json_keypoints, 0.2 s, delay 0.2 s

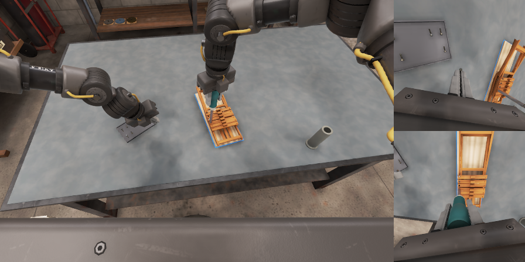R 554 -60 187, 1 0 -100, 50 -87 1, 35. L 550 167 66, 32 -32 -89, 27 -87 41, 2. Base. Head 0 58. Camera 119 0 675, 53 0 -85, 0 -100 0
{"right": {"points": [552.3, -59.8, 307.4, 540.5, -36.0, 187.3, 567.7, -83.3, 187.6]}, "left": {"points": [510.6, 204.8, 173.4, 552.6, 157.4, 70.8, 546.6, 176.3, 61.9]}, "base": [0.0, 0.0, 0.000], "head": [-0.002, 1.013]}

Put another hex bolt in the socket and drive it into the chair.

{"right": {"points": [551.9, -59.7, 310.8, 548.5, -51.0, 190.8, 559.2, -67.9, 190.9]}, "left": {"points": [460.6, 158.5, 144.9, 522.4, 85.7, 71.4, 528.0, 102.9, 62.0]}}
